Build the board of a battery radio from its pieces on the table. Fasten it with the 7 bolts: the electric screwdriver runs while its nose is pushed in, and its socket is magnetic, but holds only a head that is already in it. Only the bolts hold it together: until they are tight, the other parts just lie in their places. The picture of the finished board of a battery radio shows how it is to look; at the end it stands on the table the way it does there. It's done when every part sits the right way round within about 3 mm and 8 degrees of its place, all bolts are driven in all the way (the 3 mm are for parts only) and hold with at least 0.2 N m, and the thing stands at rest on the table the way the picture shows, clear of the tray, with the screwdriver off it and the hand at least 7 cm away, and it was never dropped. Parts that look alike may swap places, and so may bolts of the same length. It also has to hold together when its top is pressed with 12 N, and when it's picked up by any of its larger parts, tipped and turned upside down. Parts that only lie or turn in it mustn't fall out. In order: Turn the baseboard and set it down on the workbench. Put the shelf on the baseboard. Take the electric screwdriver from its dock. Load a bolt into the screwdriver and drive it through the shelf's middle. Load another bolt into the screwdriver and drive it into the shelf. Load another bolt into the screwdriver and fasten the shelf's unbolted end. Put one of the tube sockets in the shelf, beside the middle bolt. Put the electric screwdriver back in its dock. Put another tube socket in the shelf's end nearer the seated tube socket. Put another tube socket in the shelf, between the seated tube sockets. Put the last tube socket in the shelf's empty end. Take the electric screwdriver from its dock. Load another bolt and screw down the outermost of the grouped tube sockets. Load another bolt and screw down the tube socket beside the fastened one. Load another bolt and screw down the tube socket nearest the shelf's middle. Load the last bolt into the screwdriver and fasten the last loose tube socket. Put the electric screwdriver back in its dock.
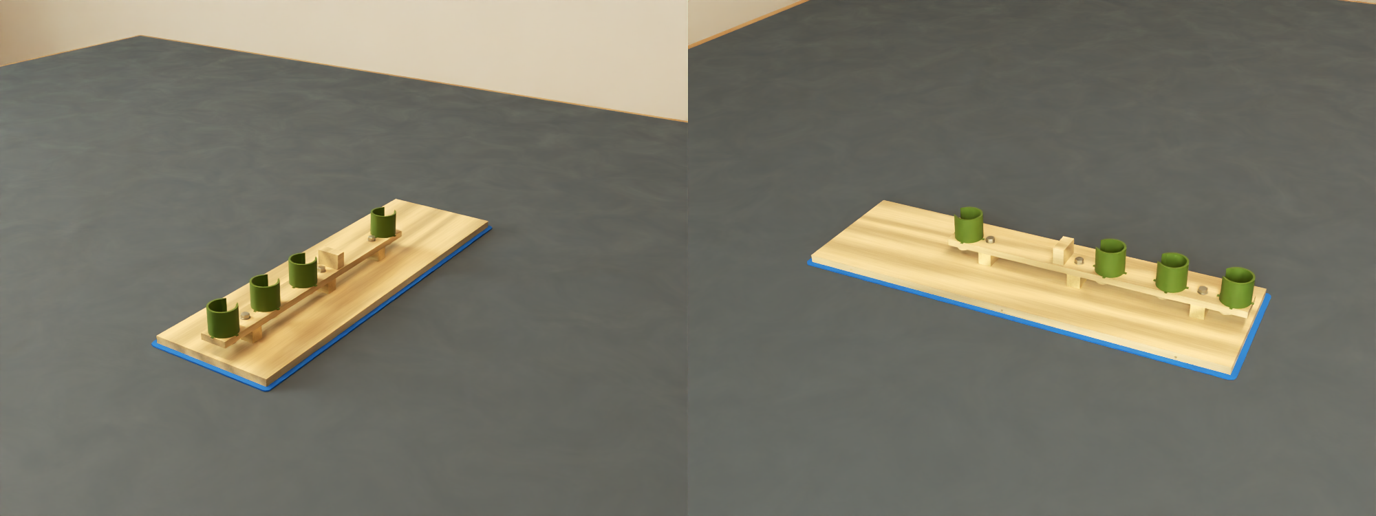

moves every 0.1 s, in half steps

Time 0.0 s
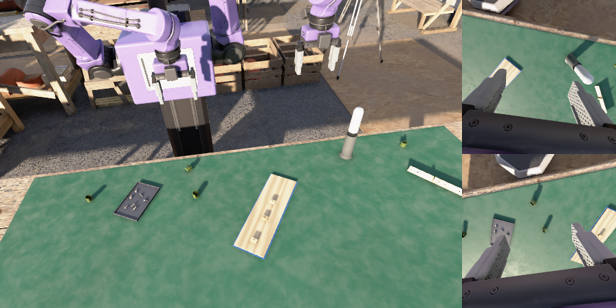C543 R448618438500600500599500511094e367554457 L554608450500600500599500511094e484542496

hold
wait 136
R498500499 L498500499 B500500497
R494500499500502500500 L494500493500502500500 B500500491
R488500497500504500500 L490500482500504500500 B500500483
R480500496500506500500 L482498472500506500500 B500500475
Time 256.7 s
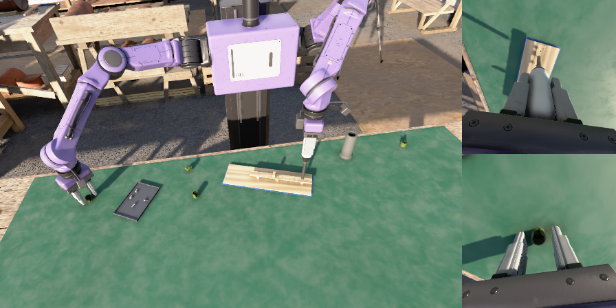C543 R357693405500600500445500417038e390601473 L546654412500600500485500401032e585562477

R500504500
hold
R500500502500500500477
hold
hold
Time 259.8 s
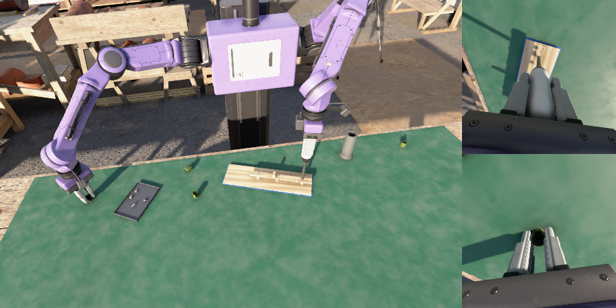C543 R357693405500600500445500417019e390601473 L546655412500600500485500401032e584562476

L502508502
L500508502
hold
L498508500
L500508498
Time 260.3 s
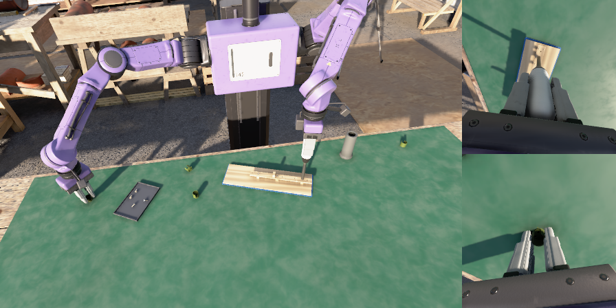C543 R357693405500600500445500417019e390601473 L546655412500600500485500401032e585562477

hold
L502508500
hold
L500508502
hold
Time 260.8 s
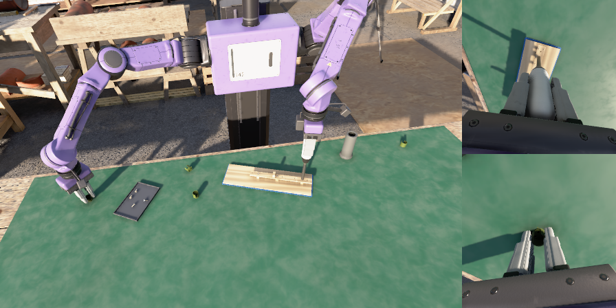C543 R357693405500600500445500417019e390601473 L546656412500600500485500401032e585563476

L498510500
hold
L500510500
hold
hold
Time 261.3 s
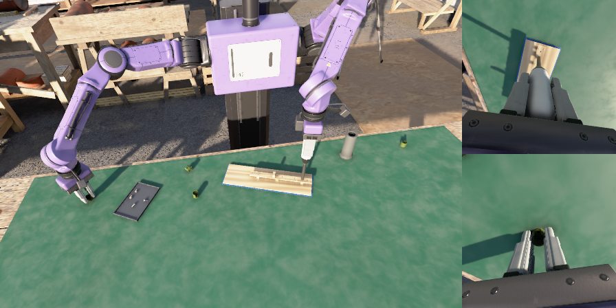C543 R357693405500600500445500417019e390601473 L546656412500600500485500401032e584563476

hold
L500508500
L500510500
hold
hold
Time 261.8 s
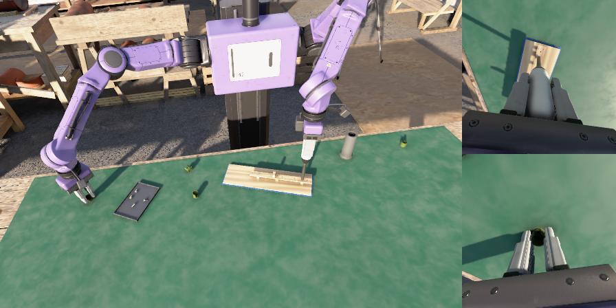C543 R357693405500600500445500417019e390601473 L546656412500600500485500401032e584563476

hold
hold
hold
hold
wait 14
R502496498 L500506500
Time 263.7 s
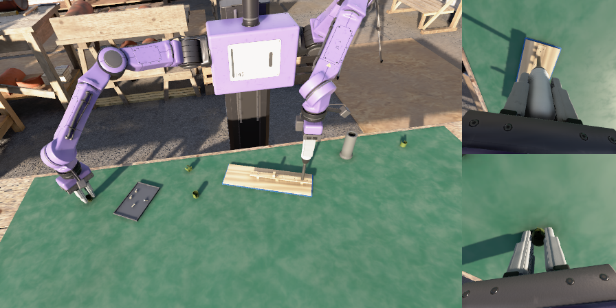C543 R357693405500600500445500417019e390601473 L546656412500600500485500401032e584563476

R502488498 L500504500
R502476500 L504500498502500504500
R502458500e492482519 L508498497503500508500
R510446501500494500500 L519498496504500519500e551518497
R522436500500488500500 L531502493507500527500
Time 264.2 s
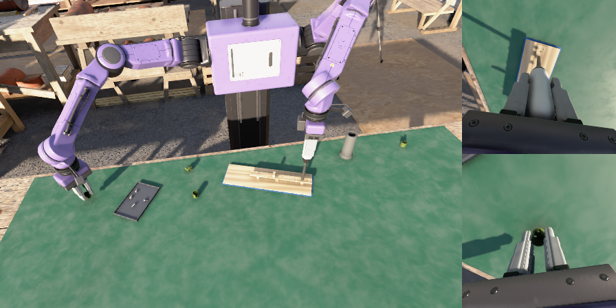C543 R357688405500600500445500417019e389599475 L547656412497600501485501401032e587563476

R542440502500476500500 L543506491508500537500
R564446503502464500500 L547510489510500541500
R586460507502452500500 L549512489509500543500
R608474508502440500500 L547516489510500541500
R624484509502430500500e495476526 L545510491508500537500
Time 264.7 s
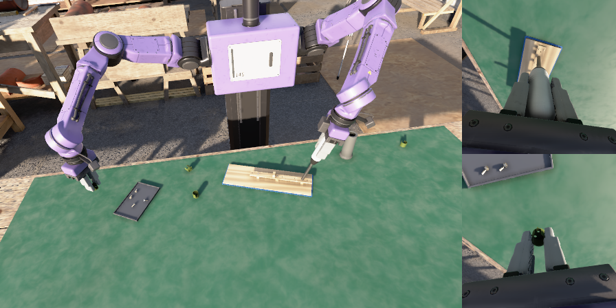C543 R370678406499600500467500406019e388591481 L556657410471596507484503401032e605573476

R634492510502422498500 L537498492507500529500
R640496511502418498500 L528480497504500519500
R642498511500418498500e504488502 L522460498501504508500
R642498511500418498500 L519448506494512503500
R642496511500418498500e511492487 L526444517486524499500
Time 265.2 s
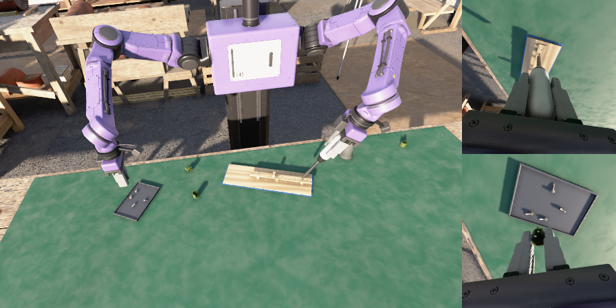C543 R397677408499600500521501402019e388588484 L562653409459591510482503402032e612577478

R644496511502418498500 L537440532479544494500
R644496511502418498500e522490468 L549440549471564491500
R644498511500418498500 L558436562465584486500
R644500511500418498500 L564438575462600484500
R644498509500418498500e539488452 L568438582462612482500
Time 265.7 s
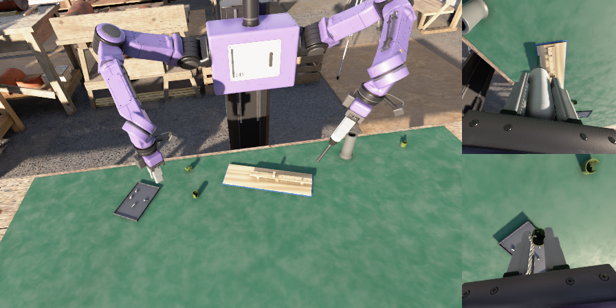C543 R425676410499600501571501429019e393585477 L572642418469595507442487419032e620574490

R644498509500418498500 L571438584464618480500
R646496510500418498500 L571440584468620478500
R646498512500418498500e557492442 L571442584472620477500
R644498511500418498500 L568448582476616477500
R644498511500418498500 L562456577482608478500e548548563
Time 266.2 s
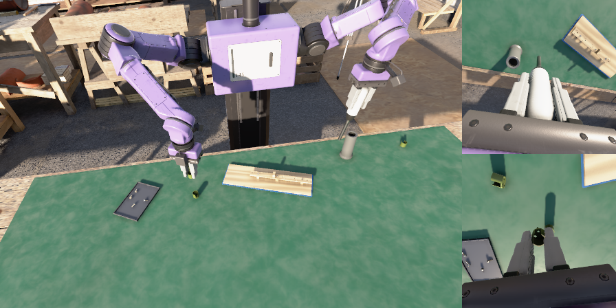C543 R453676411498600500598502478019e404582466 L586630435488599502401488489032e632578507

R642498509500418498500 L553470566488594481500e541556547
R644498507500418498500 L543484551494574483500
R642500505500418498500e583514442 L531500533497552488500
R644500505500418498500 L518510520499530492500
R644500509500418498500 L507516511
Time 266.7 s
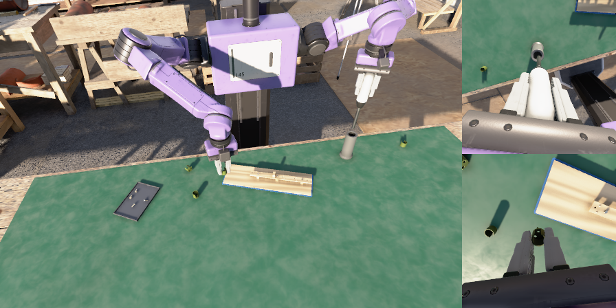C543 R481676413498600500594502534019e420583454 L595627444499600500408499538032e638587514

R644498511500418498500e594524452 L502514504
R644496511500418498500 L500510502
R644496509500418498500
R638500507500420498500e598538466
R632504506500426498500
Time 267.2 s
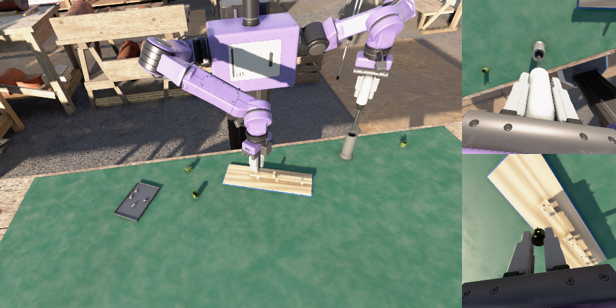C543 R509675415499600500561501579019e440588446 L595630445500600500408500540032e639588515

R618510507500434498500
R600516507500444498500
R578526506500456498500e561544490
R554534504500470498500
R534540500500482498500
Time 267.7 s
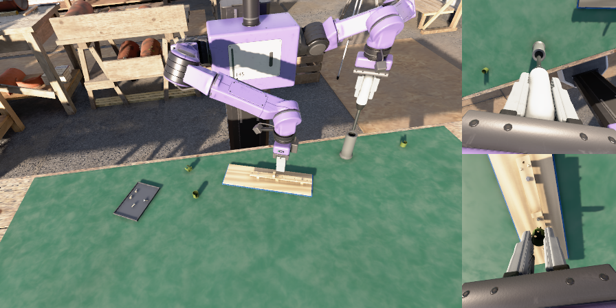C543 R529679416499600500527500596019e455596443 L595630445500600500408500540032e639588515

R516538500
R506534499
R502524500
R500516500
R500508500498500500500
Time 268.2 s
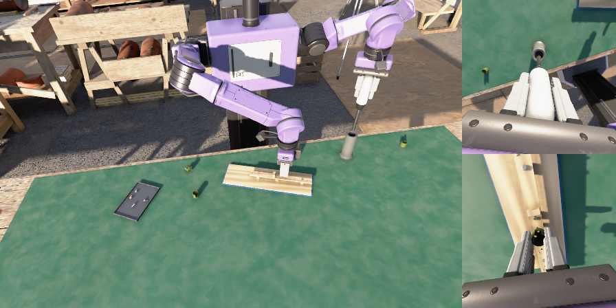C543 R531685416500600501523499597019e458600442 L595630445500600500408500540032e639588515

hold
hold
hold
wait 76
R498500500 L500502500
R498502500 L500510500
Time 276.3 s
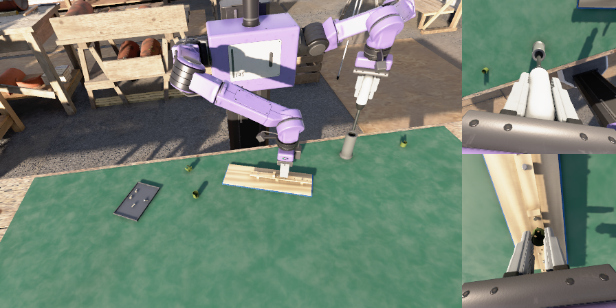C543 R531685416500600500523500597019e458600442 L595630445500600500408500540032e639588515

R498504500 L500522500
R500506500 L500534502
R500508500 L500550502
R500510500 L500562502
R500510500 L500570502
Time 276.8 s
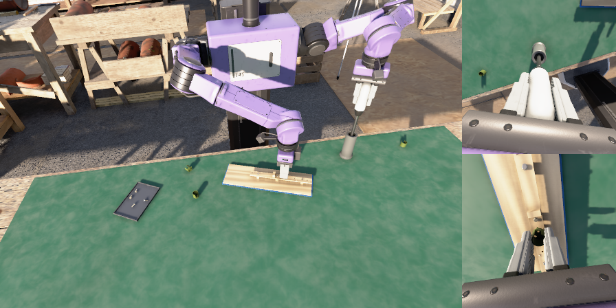C543 R531687416500600500523500597019e458601442 L595637445500600500408500540032e640592515

R500508500 L500572500
R500506500 L500572500
R500504500 L500566500
L500558502
L498546502
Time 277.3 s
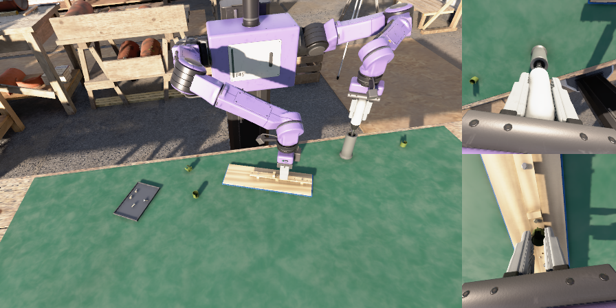C543 R531688416500600500523500597019e458601442 L596652445500600500408500540032e641597514

L498534502
L498528502
L498522500
L500518500
L500514500
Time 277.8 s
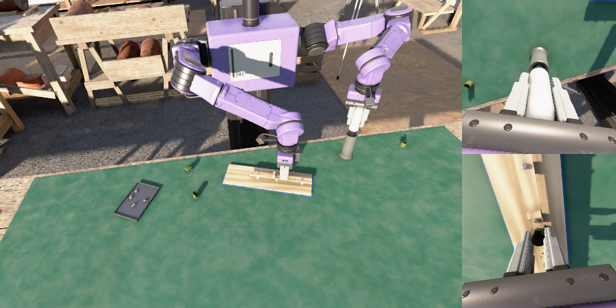C543 R531688416500600500523500597019e458601442 L595658445500600500408500540032e642599514

L500510500
hold
hold
hold
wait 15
R500502500500500500514 L500500500500500500524
